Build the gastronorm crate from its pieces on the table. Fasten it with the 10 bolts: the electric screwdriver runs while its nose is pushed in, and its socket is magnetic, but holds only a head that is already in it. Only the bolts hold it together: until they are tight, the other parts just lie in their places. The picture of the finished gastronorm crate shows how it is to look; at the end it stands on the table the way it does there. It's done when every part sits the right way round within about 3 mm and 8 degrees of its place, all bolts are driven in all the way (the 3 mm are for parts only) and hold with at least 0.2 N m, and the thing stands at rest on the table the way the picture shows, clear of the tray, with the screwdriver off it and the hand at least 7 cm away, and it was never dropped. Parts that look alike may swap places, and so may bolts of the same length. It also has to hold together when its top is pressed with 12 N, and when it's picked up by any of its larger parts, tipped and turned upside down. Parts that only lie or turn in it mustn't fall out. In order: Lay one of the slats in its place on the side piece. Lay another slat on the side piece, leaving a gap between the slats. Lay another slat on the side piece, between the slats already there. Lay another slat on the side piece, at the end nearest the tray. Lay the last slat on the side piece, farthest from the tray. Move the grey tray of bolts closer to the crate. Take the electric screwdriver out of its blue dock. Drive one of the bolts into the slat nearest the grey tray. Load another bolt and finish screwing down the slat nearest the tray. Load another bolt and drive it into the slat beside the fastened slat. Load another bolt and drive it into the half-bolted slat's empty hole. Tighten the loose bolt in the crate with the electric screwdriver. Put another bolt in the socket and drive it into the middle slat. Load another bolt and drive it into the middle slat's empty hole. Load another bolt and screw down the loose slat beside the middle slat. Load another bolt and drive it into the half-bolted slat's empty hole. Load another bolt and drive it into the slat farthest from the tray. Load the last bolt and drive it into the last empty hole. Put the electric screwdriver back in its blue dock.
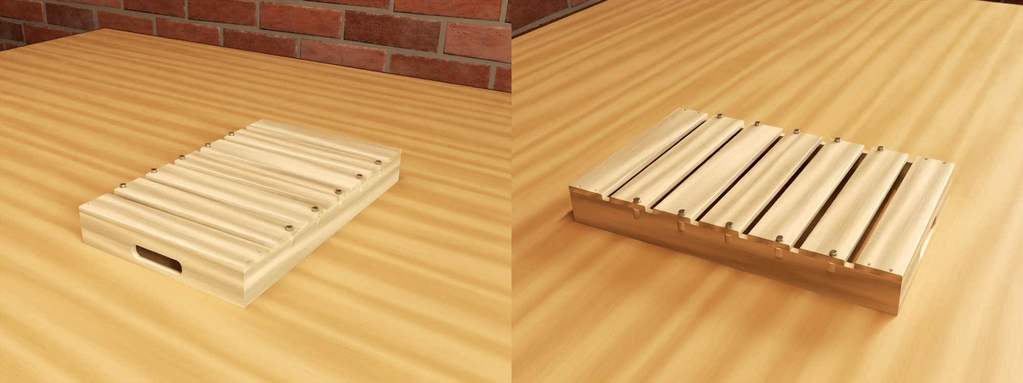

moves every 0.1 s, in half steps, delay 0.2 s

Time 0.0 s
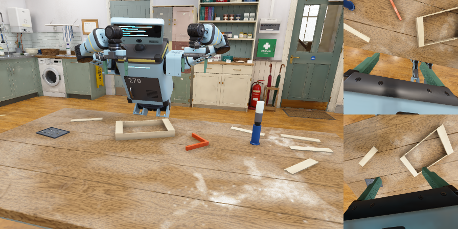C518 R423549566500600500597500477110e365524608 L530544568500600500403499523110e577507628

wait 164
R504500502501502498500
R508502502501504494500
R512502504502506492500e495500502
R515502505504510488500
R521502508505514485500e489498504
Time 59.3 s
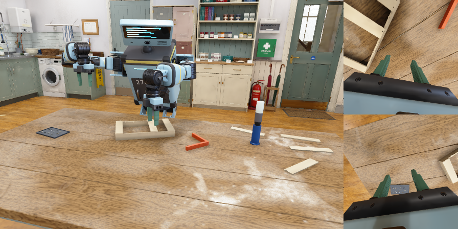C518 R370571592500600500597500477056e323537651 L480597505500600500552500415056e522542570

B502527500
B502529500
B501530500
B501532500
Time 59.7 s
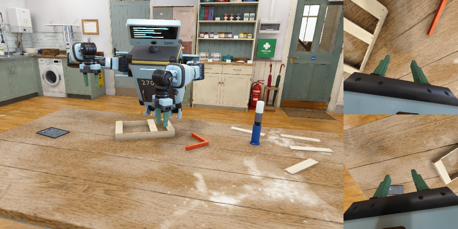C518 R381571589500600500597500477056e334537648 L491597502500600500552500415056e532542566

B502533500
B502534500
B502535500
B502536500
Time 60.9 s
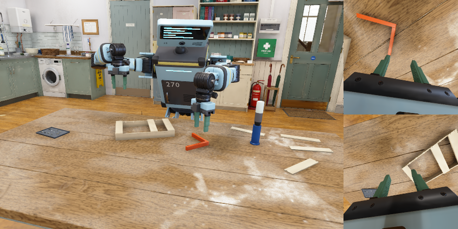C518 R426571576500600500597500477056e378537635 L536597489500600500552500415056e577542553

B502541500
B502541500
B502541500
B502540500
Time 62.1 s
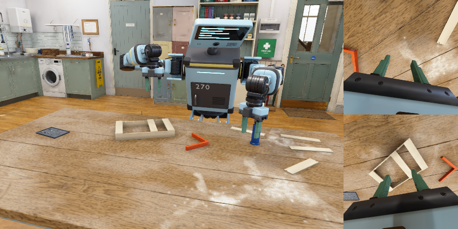C518 R476571561500600500597500477056e428537620 L586597474500600500552500415056e627542538

B502535500
B502534500
B502532500
B501530500
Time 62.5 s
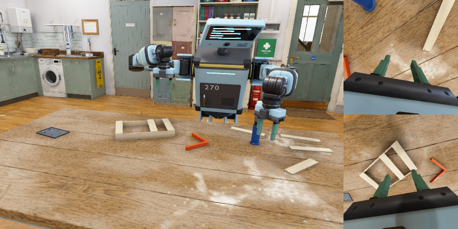C518 R491571556500600500597500477056e443537615 L601597469500600500552500415056e642542534

B501529500
B502528500
B502527500
B501525500
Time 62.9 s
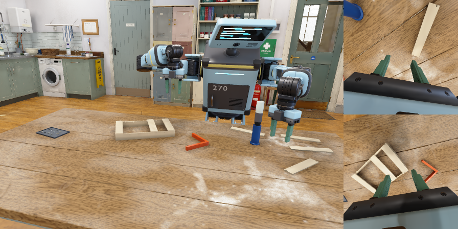C518 R504571553500600500597500477056e456537612 L614597466500600500552500415056e655542530

B501523500
B501521500
B501520500
B501518500
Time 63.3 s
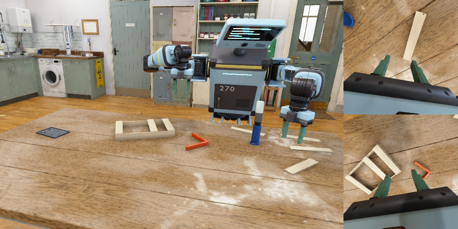C518 R514571550500600500597500477056e467537608 L624597463499600500552500415056e666542527

B501516500
B501514500
B501512500
B501511500
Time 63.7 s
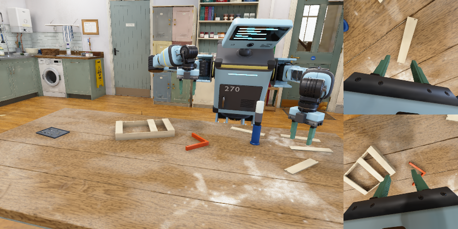C518 R521571547500600500597500477056e475537606 L631597461499600500552500415056e673542525

B500509500
B500506500
B500504500
hold
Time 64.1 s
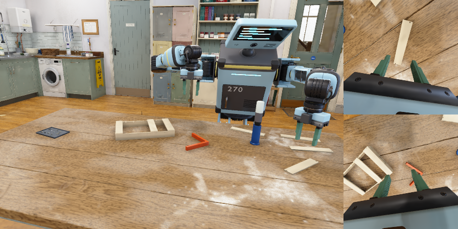C518 R526571546500600500597500477056e479537605 L636597459499600500552500415056e678542523

hold
hold
hold
hold
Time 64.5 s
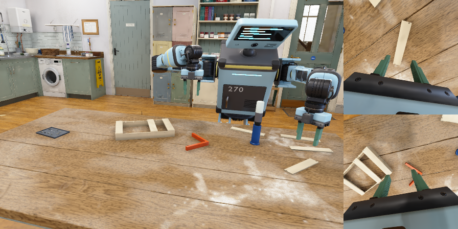C518 R526571546500600500597500477056e480537604 L636597459500600500552500415056e679542523

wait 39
L500504500
L502520501
L505540503
L507560504
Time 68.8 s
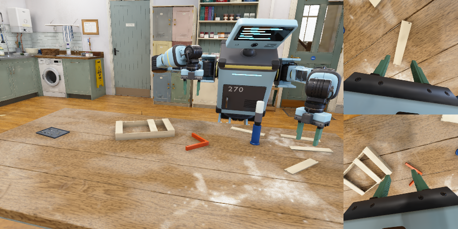C518 R526571546500600500597500477056e480537604 L636597459500600500552500415056e679542523

L508572506
L507576508
L509570505
L505554503
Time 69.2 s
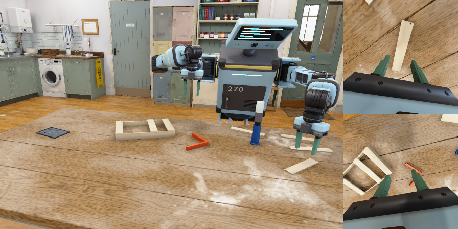C518 R526571546500600500597500477056e480537604 L637609460500600500552500415056e681549523

L504538502
L501526503
L501522503e497504501
L500518500
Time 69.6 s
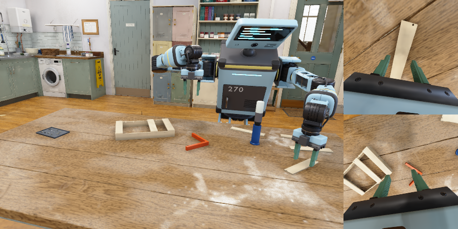C518 R526571546500600500597500477056e480537604 L639621461499600500552500415056e682555523

L500514500
L500510500
hold
hold
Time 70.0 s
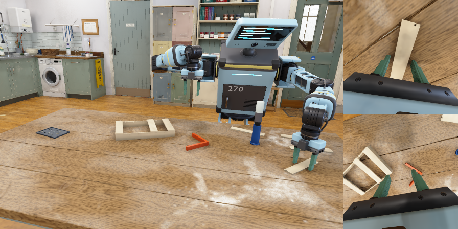C518 R526571546500600500597500477056e480537605 L639626461500600500552500415056e681557524

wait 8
L500500500
hold
hold
L500500500500500500460
L500500500500500500460
L500500500500500500460
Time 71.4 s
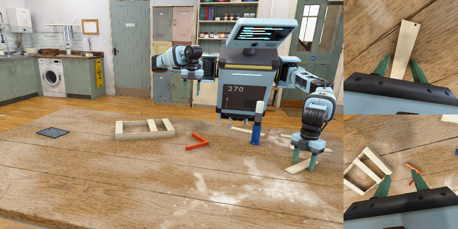C518 R526571546500600500597500477056e480537605 L639626461500600500552500415056e681557524

L500500500500500500490
L500500500500500500490
L500500500500500500490
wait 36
R503500499 L500496500
R516494495496500489500 L500480500
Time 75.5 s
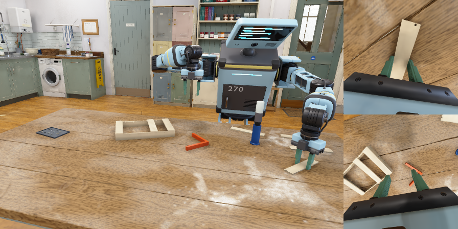C518 R526571546500600500597500477056e480537605 L639626461500600500552500415036e681557524

R535486489495500475500 L500458500
R556478483492500462500 L492438507501504507500
R574474477489500452500 L483426516504512518500
R587468475487500442500 L474428525506528541500
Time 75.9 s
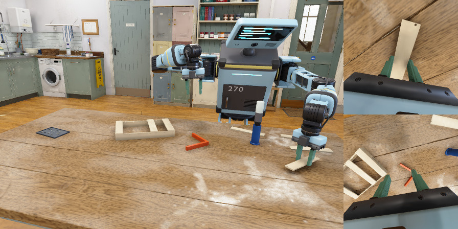C518 R531569544512599498597488477056e480538605 L639619461499600500552500414036e683554523

R590462474485500436500 L465436534506544564500e580504511
R591460470485500436500 L460440540501550572500
R591458470485500436500e500528500 L455440544495550572500
R590454472483500436500 L456440547486548567500
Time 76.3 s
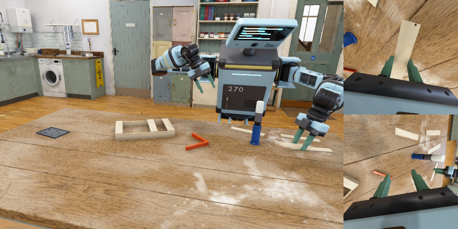C518 R550562539552584488582446480056e480542605 L632604467466594507526517405036e695551524

R588452473483500436500 L459440546480544562500
R586454472485500436500 L462444548474540556500
R583454473485500436500e513554475 L461440545469536552500
R577458476485500441500 L463440546467534548500e525534513
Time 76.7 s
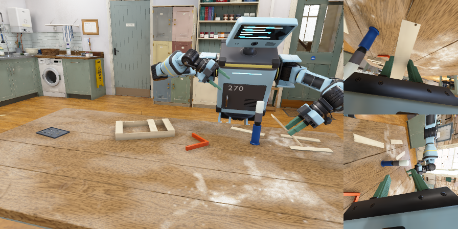C518 R570552532585550481548413488056e481549603 L623591477430570516485508401036e707558529

R564462481488500449500 L466442545466532545500
R547468486490500461500 L465438543460528543500
R532484489494500472500 L466448545460524540500
R516490495497500485500 L467444544459522537500
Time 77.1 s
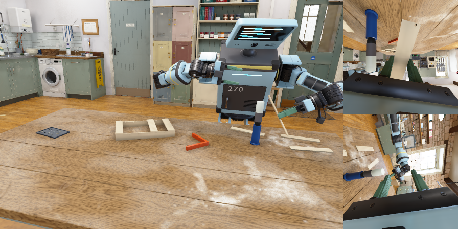C518 R585543528597510478510401497056e484561597 L616578487414547520465473410036e713564532

R505498498 L467444544456520534500
L467444544454518533500
L469444543454516533500e497518505
L471444544454512533500
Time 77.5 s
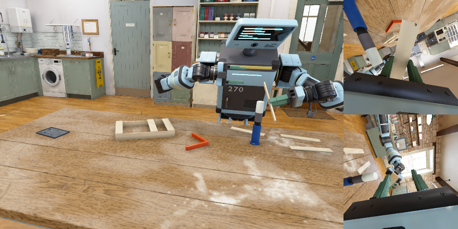C518 R588541526598501478501400499056e487567595 L608566497407529521464436432036e714571534

L471444544452510532500
L468446545453510530500
L468446545453508530500
L471450539457504527500
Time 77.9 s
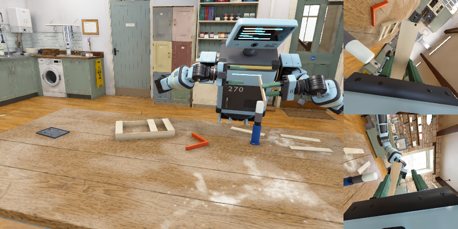C518 R588541526598501478501400499056e487567595 L602553506404514522478410463036e713575535

L477456533461502525500
L483466525470502519500
L486476518480502512500
L493488510490500506500
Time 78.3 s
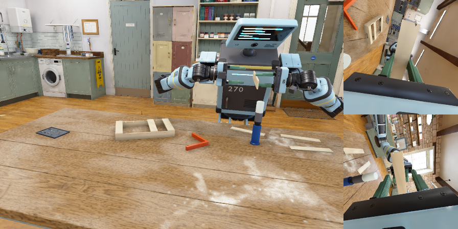C518 R588541526598501478501400499056e487567595 L596543514403502523496400493036e708579535

L498496504496500503500
hold
hold
hold
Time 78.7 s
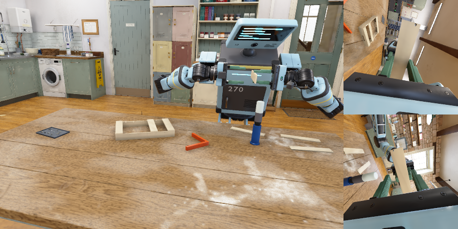C518 R588541526598501478501400499056e487567595 L595541516403500523501400500036e706581535

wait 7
R510500498
R522498496
R531498496
R532498494
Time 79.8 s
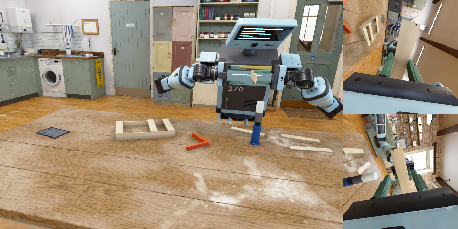C518 R590541526598501478501400500056e488567594 L595541516403500523500400500036e706581535

R530498493
R528498494
R520498497
hold
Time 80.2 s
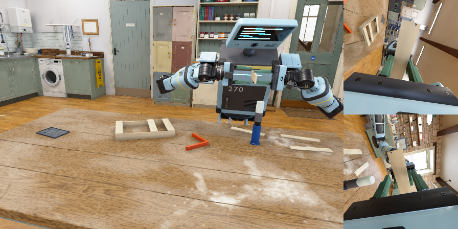C518 R596541525598501478501400499056e491566589 L595541516403500523500400500036e706581535

hold
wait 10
R500500500500500500460
R500500500500500500460
R500500500500500500460
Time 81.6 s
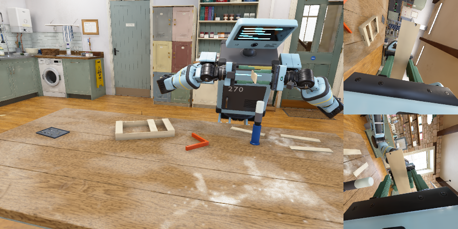C518 R598541525598501478501400499056e492565588 L595541516403500523500400500036e706581535

R500500500500500500460
R500500500500500500490
R500500500500500500490
R500500500500500500490
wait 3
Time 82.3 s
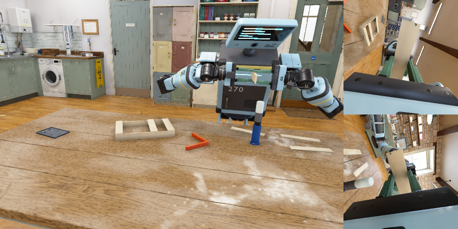C518 R598541525598501478501400499036e492565588 L595541516403500523500400500036e706581535

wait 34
L500500500500500500520
hold
hold
hold
R492500503 L508500497
R472502506 L528502494e523498507
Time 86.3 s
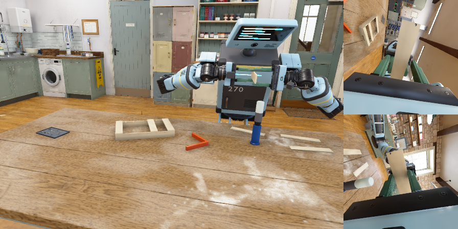C518 R598541525598501478501400499036e492565588 L595541516403500523500400500056e706581535

R450512510503500517500 L550508490495500497500
R431532517507498553500e467436530 L565522486487500491500
R414550519512498582500 L572540487473502482500
R399560518515498595500 L572560487458506472500
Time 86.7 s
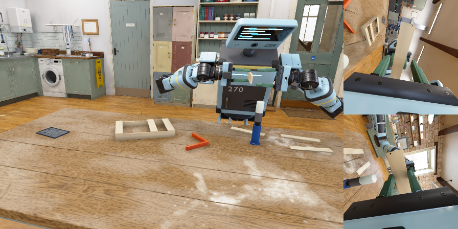C518 R592542526597506478506400499036e489564591 L600542514403501523500400502056e711580537

R393562517514496592500 L570572486450510466500
R390560518512494582500 L570576486447512462500
R391554521510492573500e499454506 L569580488448516460500
R393550522509492563500 L569578488448520460500
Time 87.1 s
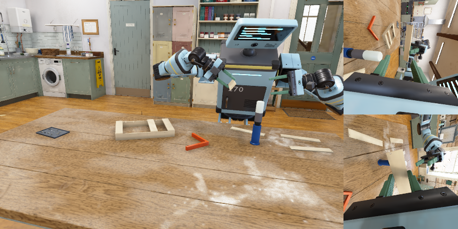C518 R571554530575564483564424491036e484546595 L616553511406525523482406530056e721577541

R393550520509492554500 L571578489453524460500
R393552520508492547500e488488523 L572580487456528459500
R396548519507490539500 L573576485456530459500
R398544520506490532500 L574574486458534459500
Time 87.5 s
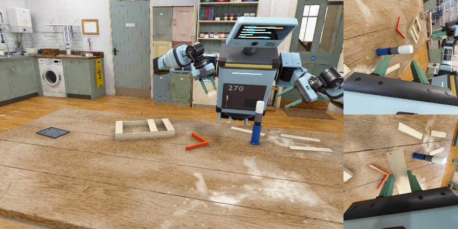C518 R548565535538592491592462491036e483539598 L631570509421558519466432565056e728571544

R401544519505490525500 L573572488463536459500
R402544520503490521500e483508543 L573574485465538458500
R403542518503490517500 L573572485470540458500
R403540518502490514500 L576570487473542455500e510490503
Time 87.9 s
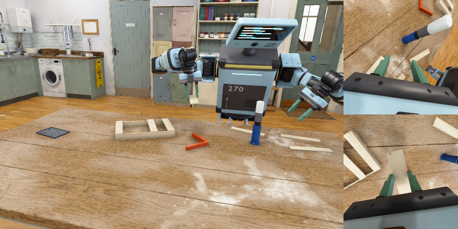C518 R525575539514599497599486497036e480540605 L647587506447584513470467590056e732569545

R403542518502492510500 L573566488477542457500
R403542518501492507500 L566558489482538460500
R404542516501492507500 L555548490488532467500
R406542517502490505500e493506537 L539536493492522476500
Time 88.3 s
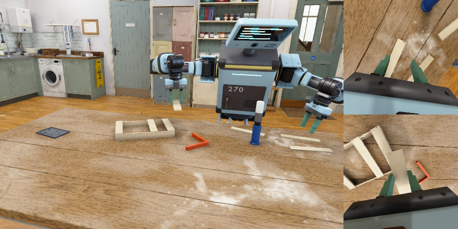C518 R504584543504600500600496504036e476543615 L663602503479598505495493600056e734567546

R408542518500490504500 L524522497497514485500
R406542517498492504500 L510508498
R406544517499492502500
R406540517500492500500
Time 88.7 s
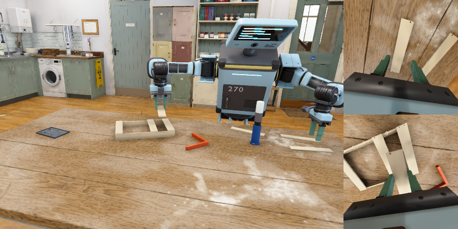C518 R483593547501600501599499511036e475545623 L672610501499600501512499599056e734568547

R410538517500492500500 L500500500
R419536513499492502500
R435530509499494502500
R452522507499496502500
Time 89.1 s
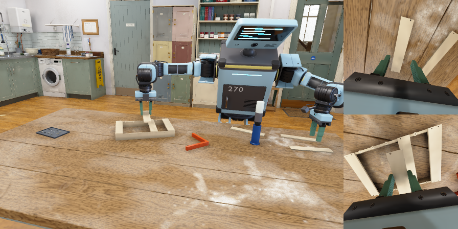C518 R463603551501600501599499517036e474548627 L672611501499600501513499599056e734568547

R470514505
R487506503500498500500
hold
hold
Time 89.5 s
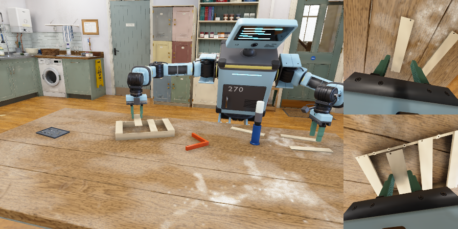C518 R452608552500600500598500521036e474549626 L672611501499600501513499599056e734568547

hold
hold
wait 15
R497512501
R494526504
